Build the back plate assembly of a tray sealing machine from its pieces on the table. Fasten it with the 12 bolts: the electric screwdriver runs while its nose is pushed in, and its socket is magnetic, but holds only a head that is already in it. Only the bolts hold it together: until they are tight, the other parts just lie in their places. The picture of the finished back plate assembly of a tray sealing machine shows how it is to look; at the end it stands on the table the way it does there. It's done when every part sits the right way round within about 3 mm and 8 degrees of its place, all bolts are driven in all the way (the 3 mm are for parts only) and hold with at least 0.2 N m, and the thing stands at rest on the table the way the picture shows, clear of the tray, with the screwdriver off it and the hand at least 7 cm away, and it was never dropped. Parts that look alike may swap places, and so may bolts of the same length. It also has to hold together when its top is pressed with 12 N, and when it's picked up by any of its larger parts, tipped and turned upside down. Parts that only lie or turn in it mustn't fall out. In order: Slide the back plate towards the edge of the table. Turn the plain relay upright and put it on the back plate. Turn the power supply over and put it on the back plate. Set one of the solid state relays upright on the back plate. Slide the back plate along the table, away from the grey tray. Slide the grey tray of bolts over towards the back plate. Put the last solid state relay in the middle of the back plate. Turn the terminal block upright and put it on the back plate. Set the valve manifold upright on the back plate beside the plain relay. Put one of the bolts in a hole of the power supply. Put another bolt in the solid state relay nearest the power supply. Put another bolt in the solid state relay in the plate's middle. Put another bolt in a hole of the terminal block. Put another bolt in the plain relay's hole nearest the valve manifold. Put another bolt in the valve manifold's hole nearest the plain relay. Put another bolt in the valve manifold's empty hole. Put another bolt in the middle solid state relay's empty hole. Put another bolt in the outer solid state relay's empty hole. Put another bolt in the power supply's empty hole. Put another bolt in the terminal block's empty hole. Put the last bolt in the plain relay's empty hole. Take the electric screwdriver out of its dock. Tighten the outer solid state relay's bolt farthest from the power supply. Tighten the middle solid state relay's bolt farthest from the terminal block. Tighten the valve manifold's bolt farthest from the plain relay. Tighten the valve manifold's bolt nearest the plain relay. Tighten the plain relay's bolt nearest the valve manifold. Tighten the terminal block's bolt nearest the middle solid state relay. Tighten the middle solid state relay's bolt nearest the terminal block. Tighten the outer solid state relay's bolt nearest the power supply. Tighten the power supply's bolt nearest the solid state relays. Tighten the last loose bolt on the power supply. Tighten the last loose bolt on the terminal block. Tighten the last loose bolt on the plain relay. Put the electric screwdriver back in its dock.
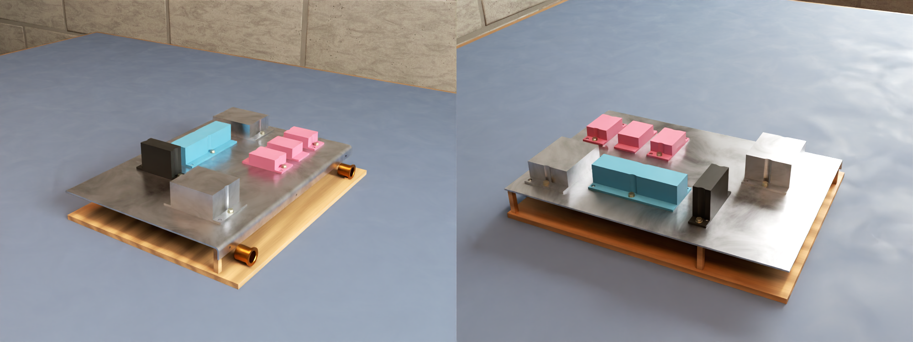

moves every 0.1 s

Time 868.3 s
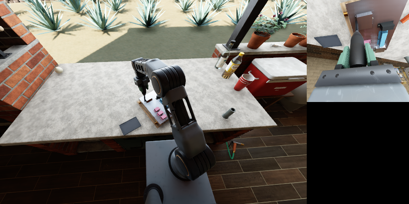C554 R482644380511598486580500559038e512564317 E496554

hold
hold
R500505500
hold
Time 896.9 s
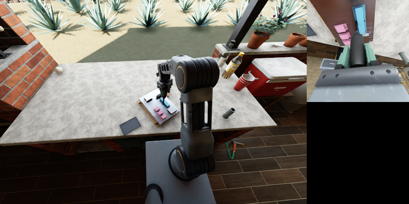C554 R521645373510598486580500559038e531552309 E496554

hold
hold
hold
hold
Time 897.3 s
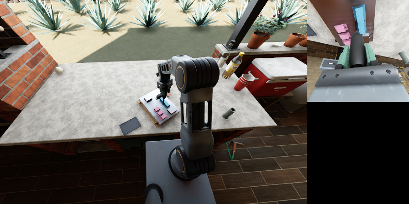C554 R521645373510598486580500559038e531552309 E496554

hold
hold
hold
hold
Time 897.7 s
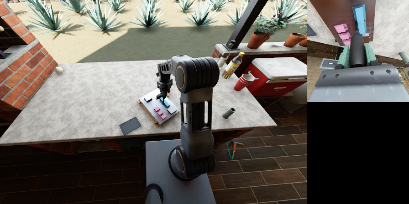C554 R521645373510598486580500559038e531552309 E496554

hold
hold
hold
hold
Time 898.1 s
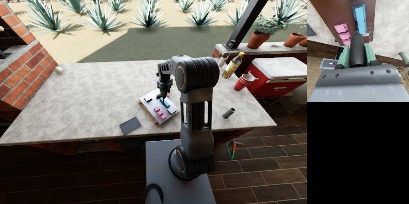C554 R521645373510598486580500559038e531552309 E496554

hold
hold
hold
hold
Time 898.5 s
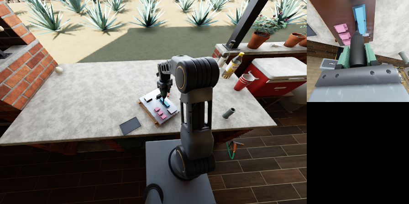C554 R521645373510598486580500559038e531552309 E496554

hold
hold
hold
hold
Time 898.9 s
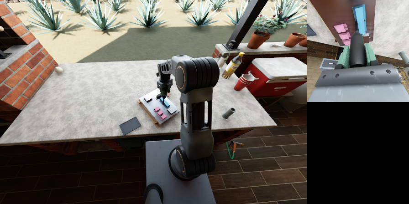C554 R521645373510598486580500559038e531552309 E496554

hold
hold
hold
hold
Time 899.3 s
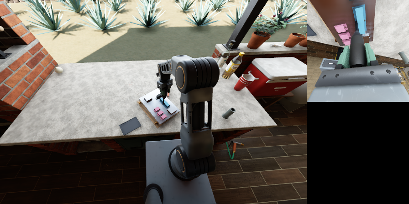C554 R521645373510598486580500559038e531552309 E496554

hold
hold
hold
hold
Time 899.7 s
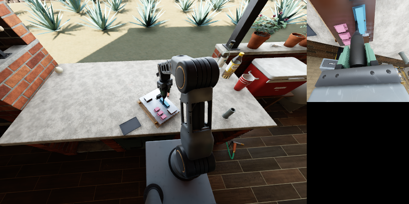C554 R521645373510598486580500559038e531552309 E496554

hold
hold
hold
hold
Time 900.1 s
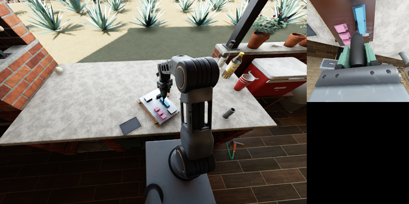C554 R521645373510598486580500559038e531552309 E496554

hold
R500504499
R500503499
R500501500
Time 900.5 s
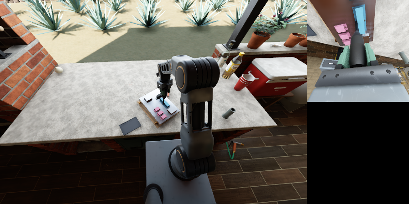C554 R521645373510598486580500559038e531551309 E496554

R500499500
R500496500
R500494499
R499491499
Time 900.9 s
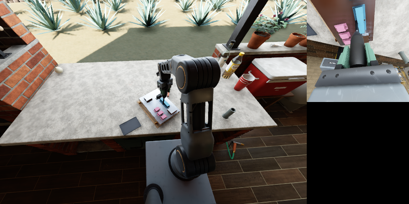C554 R521643372510598486580500559038e531551308 E496554

R498489498
R498492499
R498495498
R497495496
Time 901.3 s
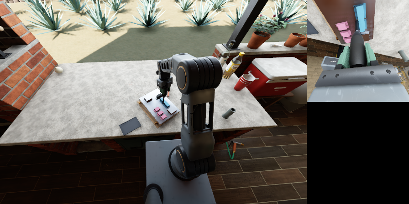C554 R520640372510598486580500559038e531550306 E496554

R493495490
R490496486
R488497484
R488498484
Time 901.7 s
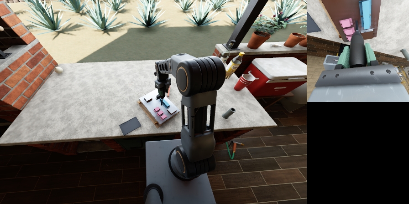C554 R517639367510598486580500559038e530547302 E496554

R491499488
R494500492
hold
hold
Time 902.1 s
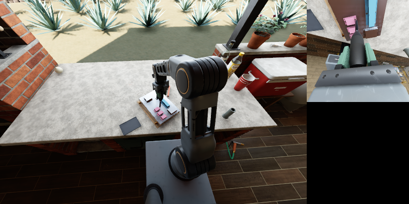C554 R514639363510598486580500559038e529546300 E496554

hold
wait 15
R498501499
R496504499
R497505499
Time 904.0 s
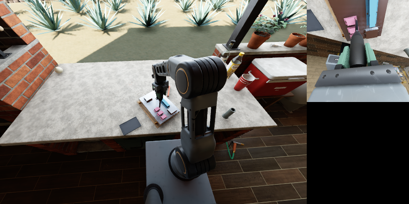C554 R513640362510598486580500559038e529547300 E496554

R499504500
R500503500
R500504500
R500504500
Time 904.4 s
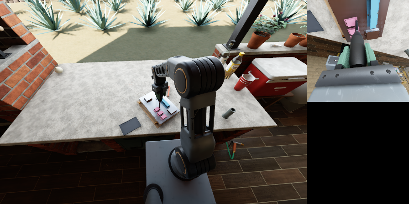C554 R513642362510598486580500559038e528547301 E496554

R500504500
R500505500
hold
hold
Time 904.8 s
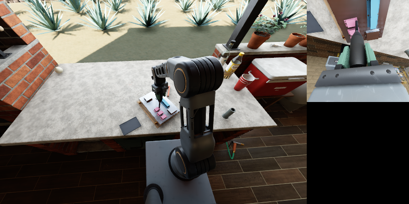C554 R513643363510598486580500559038e528547302 E496554

hold
R500503500
R500503500
R500503500
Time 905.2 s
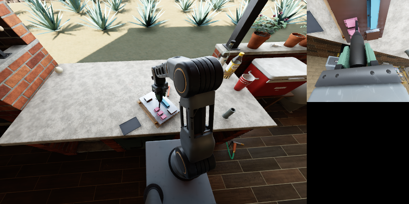C554 R513643362510598486580500559038e528547302 E496554

R500504500
hold
hold
hold
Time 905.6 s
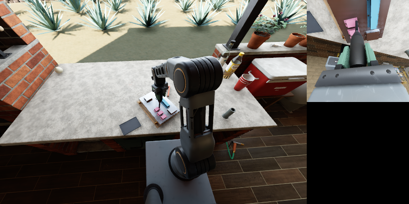C554 R513644363510598486580500559038e528548302 E496554

R500504500
hold
hold
hold
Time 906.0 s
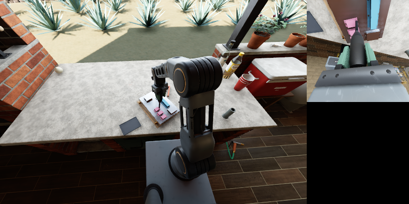C554 R513644363510598486580500559038e528548302 E496554

hold
R501504500
hold
hold
